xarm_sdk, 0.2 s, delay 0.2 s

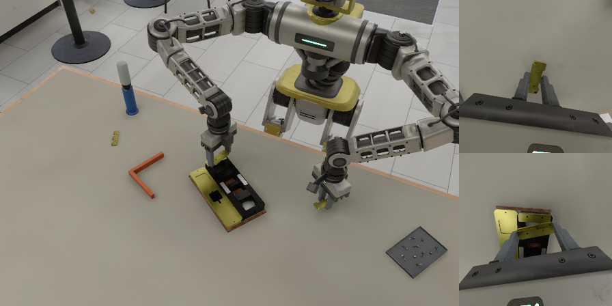R 392 -171 836, -1 -1 -100, -97 26 0, 69. L 390 180 806, 0 1 -100, -59 -81 -1, 24. Base. Camera 1163 249 1799, -61 -30 -74, -45 89 0
right.set_servo_cartesian([391.7, -170.9, 835.8, 179.7, -0.6, -105.0])
right.set_gripper_position(537)
left.set_servo_cartesian([389.6, 180.0, 806.0, -179.5, 0.3, -36.1])
left.set_gripper_position(183)
base.move(0.0, 0.0, 0.0)

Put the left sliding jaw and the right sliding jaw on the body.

right.set_servo_cartesian([414.8, -138.6, 824.3, 180.0, -0.3, -121.6])
right.set_gripper_position(459)
left.set_servo_cartesian([389.5, 179.9, 806.1, -179.6, 0.3, -36.1])
left.set_gripper_position(1)
